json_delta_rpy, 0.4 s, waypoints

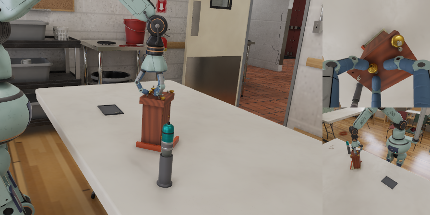R 510 -236 196, 0 0 -100, 87 -50 0, 32, tips 0 -24 133, 21 12 133, -20 12 133. Base. Camera -50 -1214 494, 50 81 -29, 86 -51 6

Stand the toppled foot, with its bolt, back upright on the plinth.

{"arm": {"position": {"x": 4.5, "y": -0.3, "z": 0.0}, "rotation": {"roll": 0.1, "pitch": 0.1, "yaw": -0.3}, "grip": 0.23, "thumb": {"thumb_x": 0.0, "thumb_y": 0.1, "thumb_z": 0.0}, "index": {"index_x": 0.3, "index_y": 0.1, "index_z": 0.1}, "middle": {"middle_x": -0.5, "middle_y": 0.4, "middle_z": 0.7}}, "base": {"forward": 0.1, "left": 0.2, "turn_left": 0.0}}
